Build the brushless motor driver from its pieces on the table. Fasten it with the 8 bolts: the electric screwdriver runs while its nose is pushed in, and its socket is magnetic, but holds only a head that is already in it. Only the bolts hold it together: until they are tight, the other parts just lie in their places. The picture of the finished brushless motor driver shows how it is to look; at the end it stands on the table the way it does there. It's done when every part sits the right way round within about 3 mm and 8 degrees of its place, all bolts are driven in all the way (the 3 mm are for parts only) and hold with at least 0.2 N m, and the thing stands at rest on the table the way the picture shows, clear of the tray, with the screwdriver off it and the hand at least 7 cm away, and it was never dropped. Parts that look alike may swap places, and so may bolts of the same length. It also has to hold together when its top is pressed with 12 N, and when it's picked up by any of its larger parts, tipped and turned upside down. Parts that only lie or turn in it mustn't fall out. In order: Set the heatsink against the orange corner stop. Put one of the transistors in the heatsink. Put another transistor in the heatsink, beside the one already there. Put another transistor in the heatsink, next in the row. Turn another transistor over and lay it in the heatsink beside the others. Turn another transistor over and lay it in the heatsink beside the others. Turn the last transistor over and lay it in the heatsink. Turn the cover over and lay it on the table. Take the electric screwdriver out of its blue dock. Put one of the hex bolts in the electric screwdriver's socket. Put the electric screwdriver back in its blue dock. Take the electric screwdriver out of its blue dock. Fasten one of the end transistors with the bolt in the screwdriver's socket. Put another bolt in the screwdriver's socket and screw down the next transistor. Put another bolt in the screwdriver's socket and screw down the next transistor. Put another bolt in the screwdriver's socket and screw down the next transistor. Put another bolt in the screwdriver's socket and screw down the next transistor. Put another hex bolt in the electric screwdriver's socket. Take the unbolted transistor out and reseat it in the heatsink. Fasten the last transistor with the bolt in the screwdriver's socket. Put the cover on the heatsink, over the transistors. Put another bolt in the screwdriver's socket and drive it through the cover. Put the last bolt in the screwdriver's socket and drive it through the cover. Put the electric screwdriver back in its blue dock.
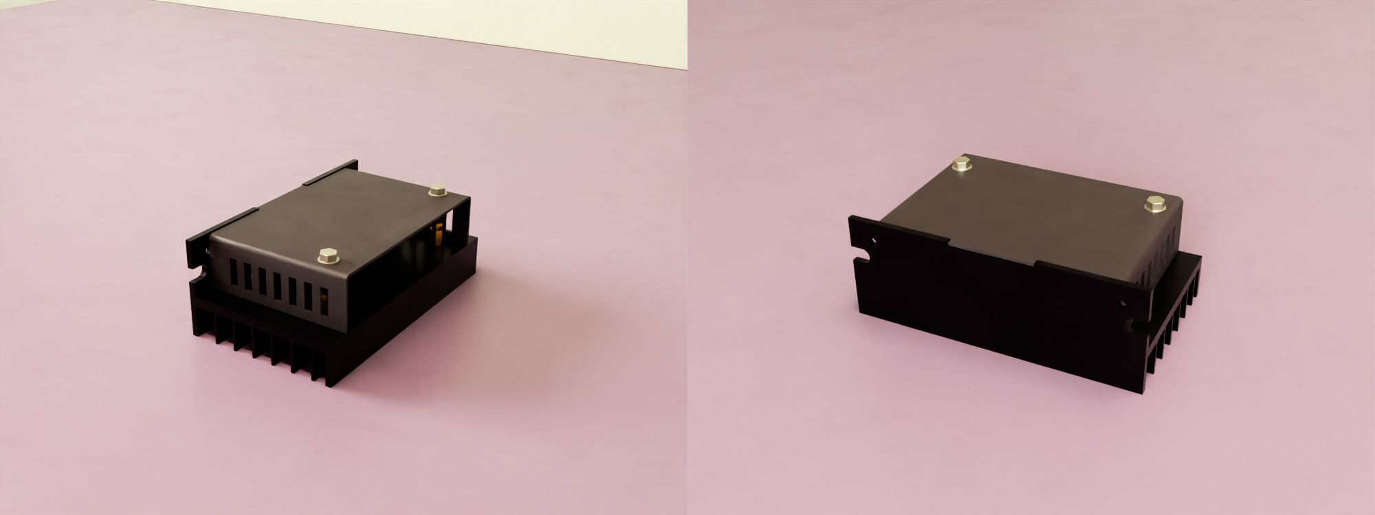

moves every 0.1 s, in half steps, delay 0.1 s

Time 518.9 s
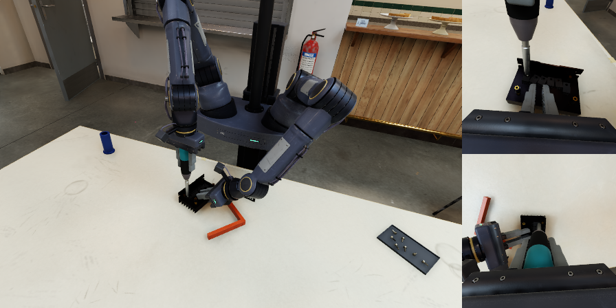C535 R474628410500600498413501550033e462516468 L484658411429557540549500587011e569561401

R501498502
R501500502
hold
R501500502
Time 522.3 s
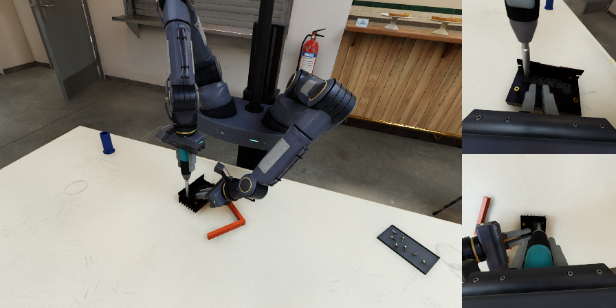C535 R474629410499600498413500550033e463516467 L483658411428557540549500587011e569561401

hold
hold
hold
hold
hold
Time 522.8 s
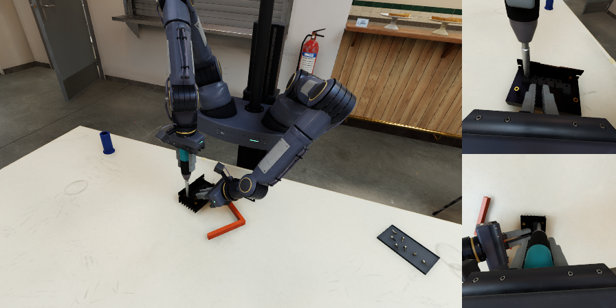C535 R474629410499600498413500550033e463516467 L483658411428556540549500587011e569561401

hold
hold
hold
hold
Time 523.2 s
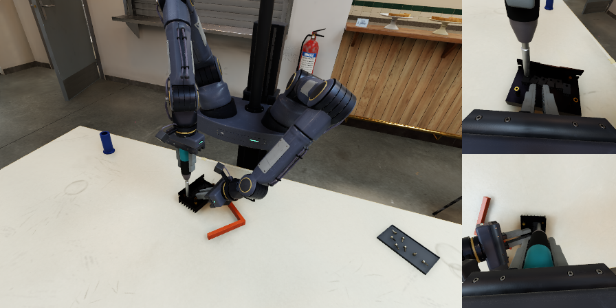C535 R474629410499600498413500550033e463516467 L483658411428556540549500587011e569561401

hold
hold
hold
hold
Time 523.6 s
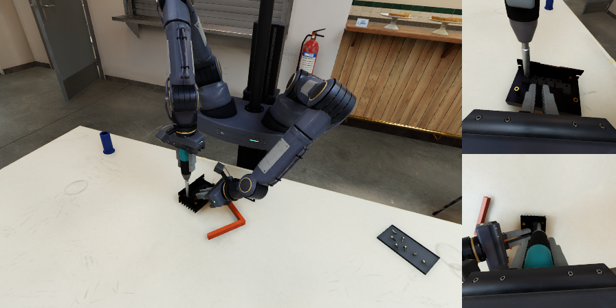C535 R474629410499600498413500550033e463516467 L483658411428557540549500587011e569561401

hold
hold
hold
hold
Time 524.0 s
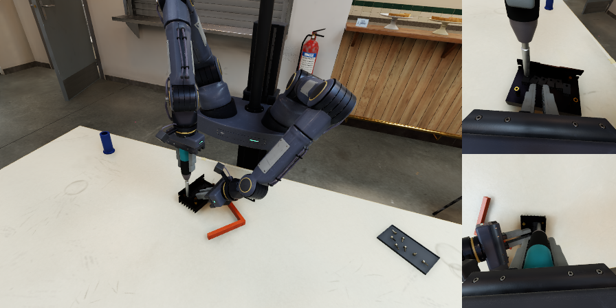C535 R474629410499600498413500550033e463516467 L483658411428557540549500587011e569561401

hold
hold
hold
hold
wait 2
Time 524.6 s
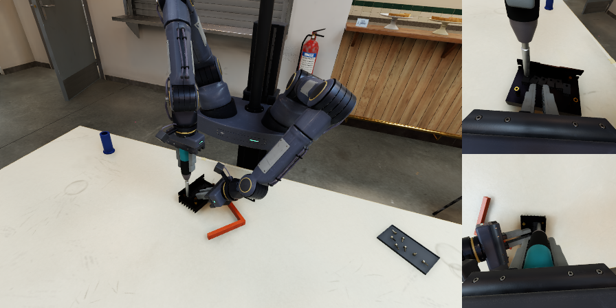C535 R474629410499600498413500550033e463516467 L483658411428557540549500587011e569561401

hold
hold
hold
hold
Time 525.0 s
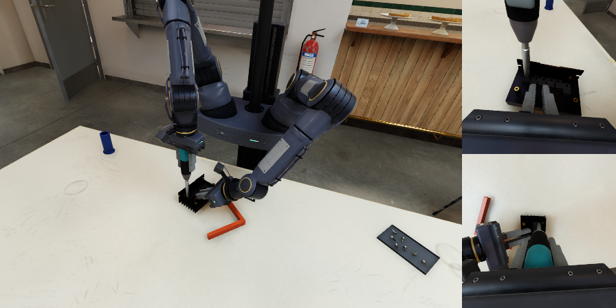C535 R474629410499600498413500550033e463516467 L483658411428557540549500587011e569561401

hold
hold
hold
hold
hold
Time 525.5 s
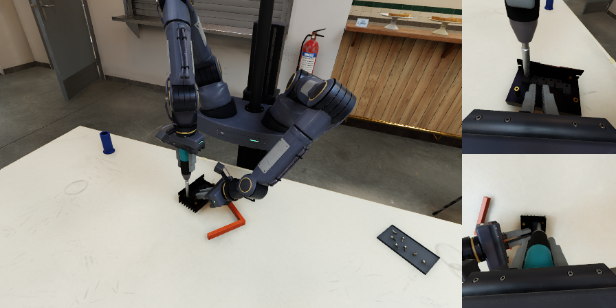C535 R474629410499600498413500550033e463516467 L483658411428557540549500587011e569561401

hold
hold
hold
hold
hold
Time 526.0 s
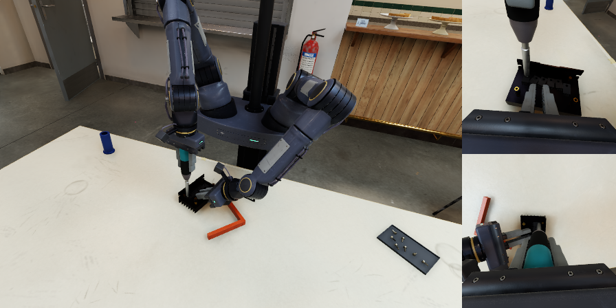C535 R474629410499600498413500550033e463516467 L483658411428557540549500587011e569561401

hold
R501498502
R501502502
R501506502
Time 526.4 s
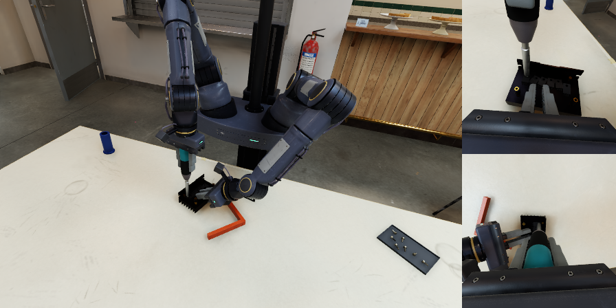C535 R474629410499600498413500550033e463516467 L483658411428557540549500587011e569561401

R501510502
R501510504
hold
hold
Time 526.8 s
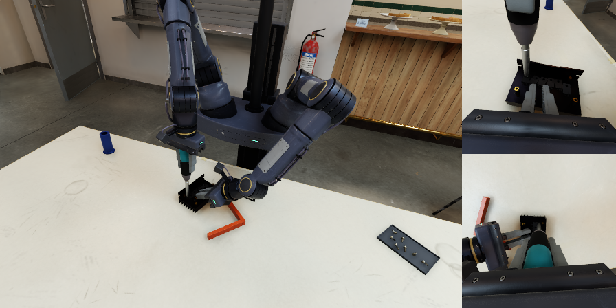C535 R474629410499600498413500550033e463516467 L483658411428557540549500587011e569562401

hold
hold
R499500502
R501496502
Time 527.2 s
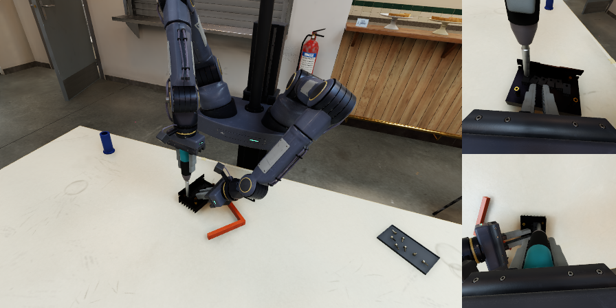C535 R474629410499600498413500550033e463516467 L483658411428556540549500587011e569562401

hold
R501500504
hold
hold
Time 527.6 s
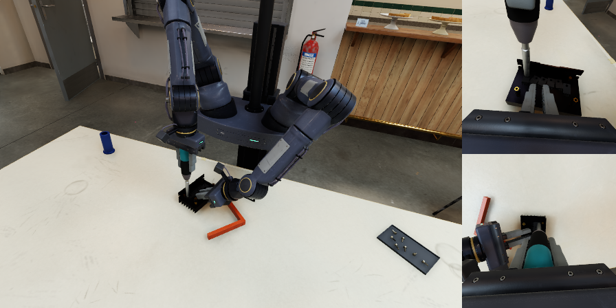C535 R474629410499600498413500550033e463516467 L483658411428556540549500587011e569562401

hold
hold
hold
hold
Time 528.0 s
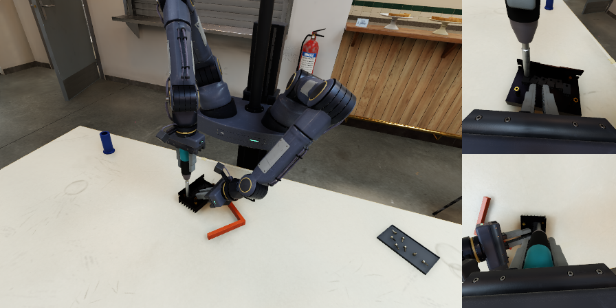C535 R474629410499600498413501550033e463516467 L483658411428556540549500587011e569562401

hold
hold
hold
hold
hold
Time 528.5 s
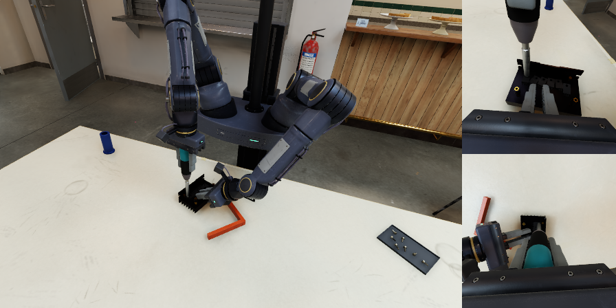C535 R474629410499600497413501550033e463516467 L483658411428557540549500587011e569562401

hold
hold
hold
hold
hold
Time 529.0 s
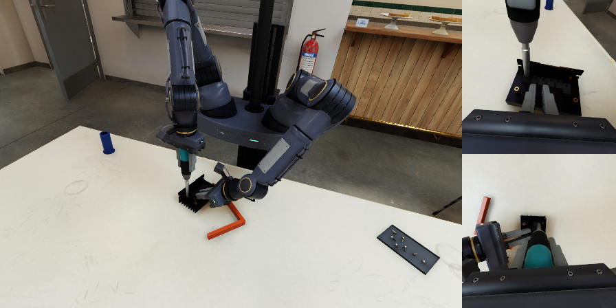C535 R474629410499600497413501550033e463516467 L483658411428557540549500587011e569561401

hold
hold
hold
hold
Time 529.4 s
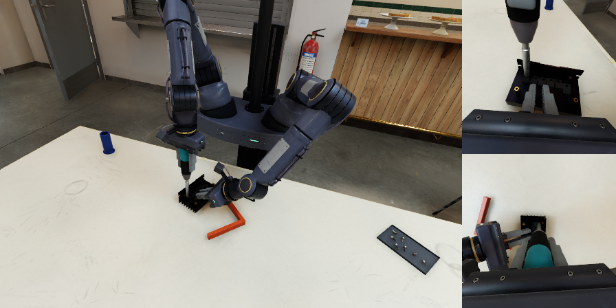C535 R474629410499600497413501550033e463516467 L483658411428557540549500587011e569561401

hold
hold
hold
hold
hold
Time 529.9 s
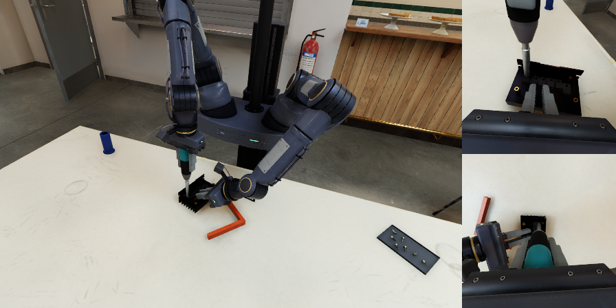C535 R474629410499600497413501550033e463516467 L483658411428557540549500587011e569561401

hold
hold
hold
hold
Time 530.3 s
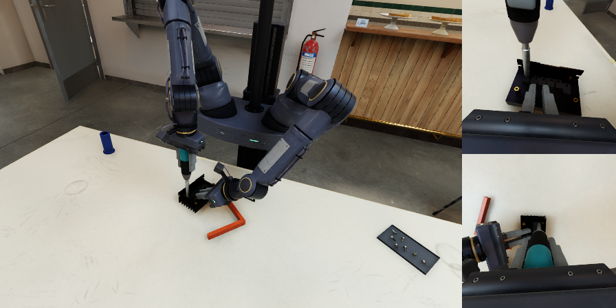C535 R474629410499600497413501550033e463516467 L483658411428557540549500587011e569561401

hold
hold
hold
hold
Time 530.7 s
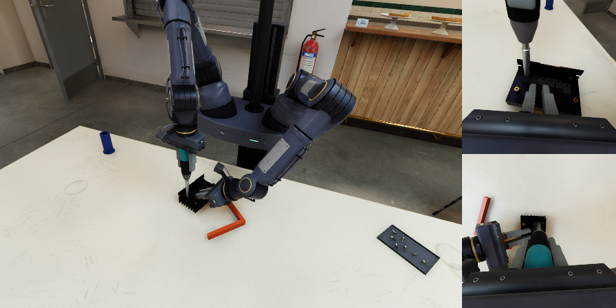C535 R474629410499600497413501550033e463516467 L483658411428557540549500587011e569561401

hold
hold
hold
hold
hold
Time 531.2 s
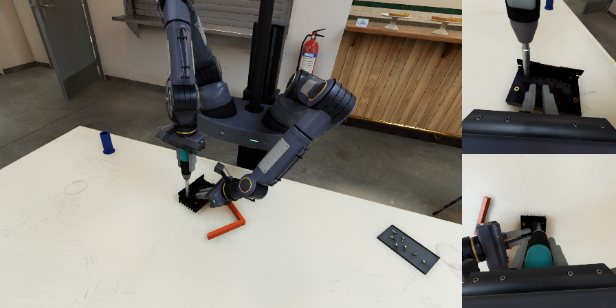C535 R474629410499600497413501550033e463516467 L483658411428557540549500587011e569561401

hold
hold
R501504502
R501508502
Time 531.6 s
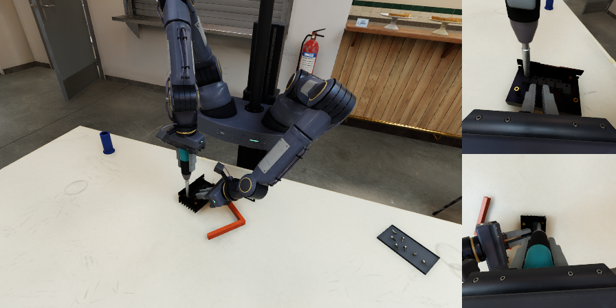C535 R474629410499600497413501550033e463516467 L483658411428557540549500587011e569561401

R501510502
R501512502
hold
hold
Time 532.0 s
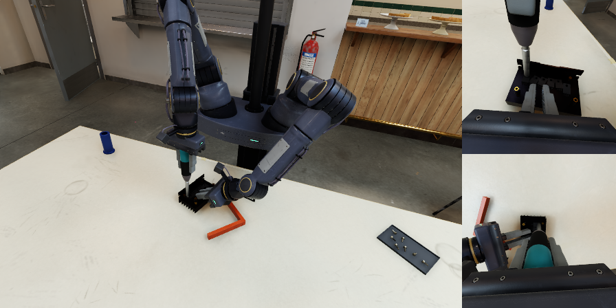C535 R474630410499600498413500550033e463516467 L483658411428557540549500587011e569562401

hold
hold
hold
hold
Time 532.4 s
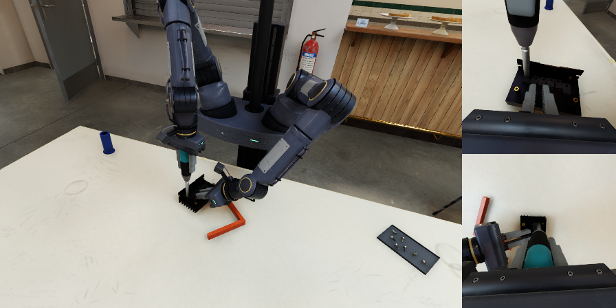C535 R474630410499600498413500550033e463516466 L483658411428556540549500587011e569562401

hold
hold
R501502502
R499496502
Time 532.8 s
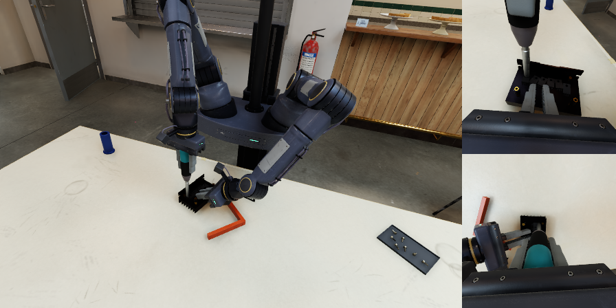C535 R474630410499600498413500550033e463516466 L483658411428556540549500587011e569562401

hold
hold
hold
hold
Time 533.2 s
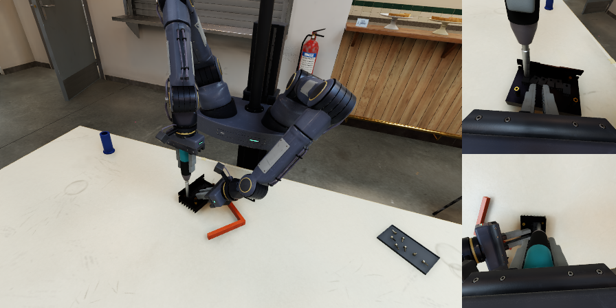C535 R474629410500600498413501550033e462516467 L483658411428556540549500587011e569562401

R501500502
hold
hold
hold
hold
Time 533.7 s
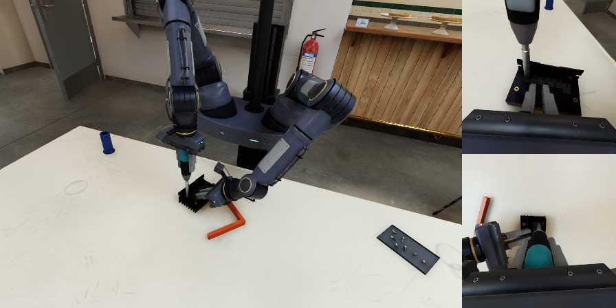C535 R474629410499600498413501550033e463516467 L483658411428557540549500587011e569562401

hold
hold
hold
hold
hold
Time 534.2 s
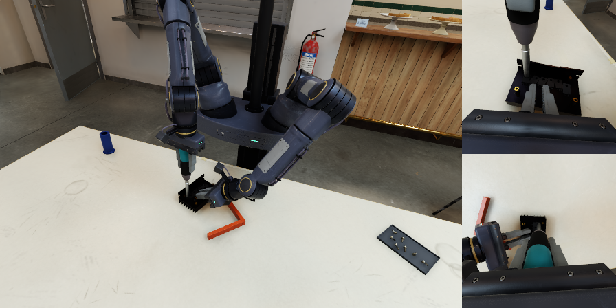C535 R474629410499600498413501550033e463516467 L483658411428557540549500587011e569561401

hold
hold
hold
hold
hold
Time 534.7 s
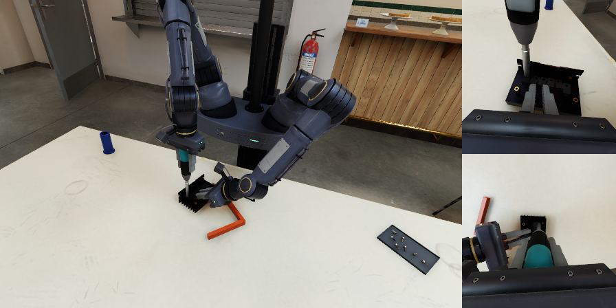C535 R474629410499600498413501550033e463516467 L483658411428557540549500587011e569561401

hold
hold
hold
hold
hold
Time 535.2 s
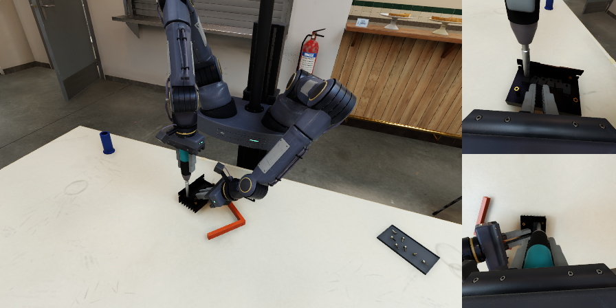C535 R474629410499600498413501550033e463516467 L483658411428557540549500587011e569561401

hold
hold
hold
hold
hold
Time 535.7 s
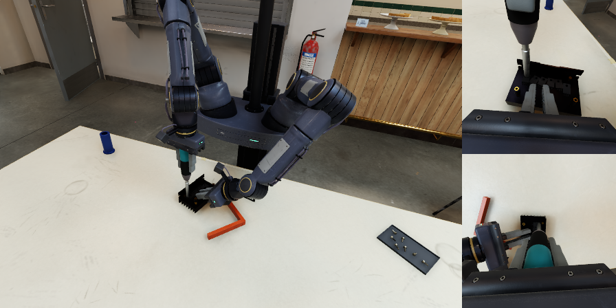C535 R474629410499600498413501550033e463516467 L483658411428557540549500587011e569561401

hold
hold
hold
hold
hold
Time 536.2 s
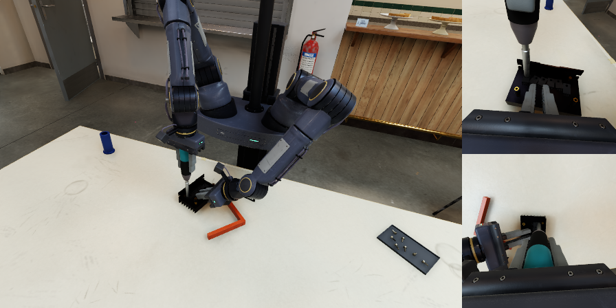C535 R474629410499600498413501550033e463516467 L483658411428557540549500587011e569561401

hold
hold
hold
hold
hold
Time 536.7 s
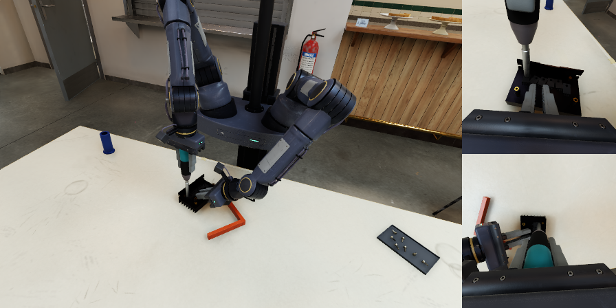C535 R474629410499600498413501550033e463516467 L483658411428557540549500587011e569562401

hold
hold
hold
R501504502
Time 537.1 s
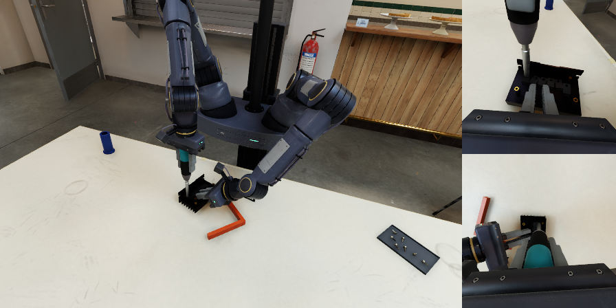C535 R474629410499600498413501550033e463516467 L483658411428557540549500587011e569562401

R501508502
R501510502
R501512502
R501512502
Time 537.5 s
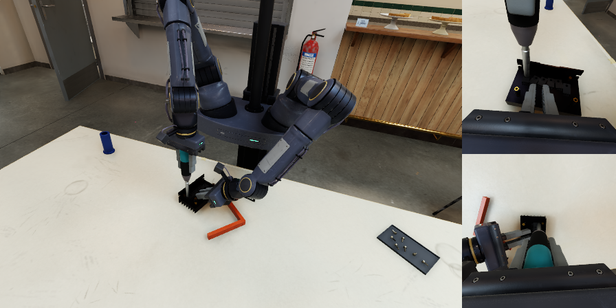C535 R474630410499600498413500550033e463516467 L483658411428557540549500587011e569562401

hold
hold
hold
hold
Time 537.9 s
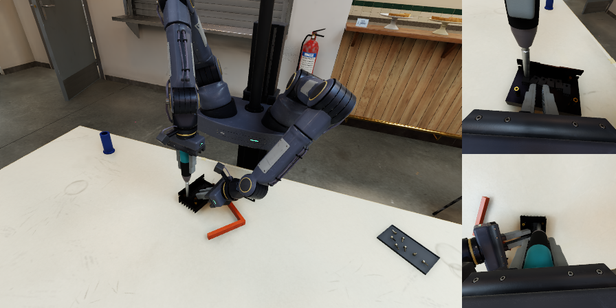C535 R474630410499600498413500550033e463516466 L483658411428557540549500587011e569562401

hold
hold
hold
hold
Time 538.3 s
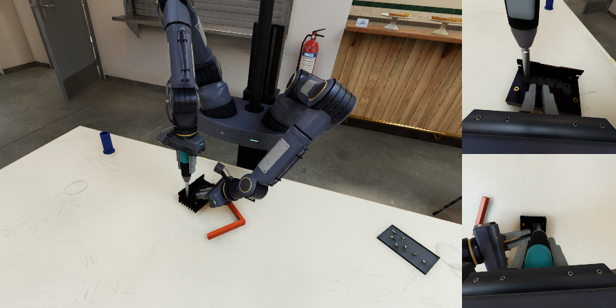C535 R474631410499600498413500550033e463517466 L483658411428556540549500587011e569562401

hold
hold
hold
R501502504
